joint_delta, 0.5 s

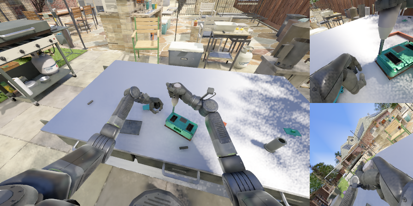R joints 39 4 -23 76 102 -48 10, 545 84 242, -30 95 6, 94 29 16, 0, tips 37 65 102, 20 35 72, 6 33 72, -8 28 69, -21 28 68. L joints 42 12 -12 66 56 -76 -14, 578 114 26, -25 -43 -87, -87 50 0, 0, tips 18 -36 107, 18 -58 108, 6 -43 74, -10 -40 66, -21 -39 59. Torso joints 266. Base. Head 14 42. Camera 105 20 597, 68 17 -71, 23 -97 -1

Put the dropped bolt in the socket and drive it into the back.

R482461556495451459506500t498509494i501509481m500510486r499512484l499513478 L501500500502500499501499t500500500i500500500m500500500r500500501l500500501 T499 B500500500
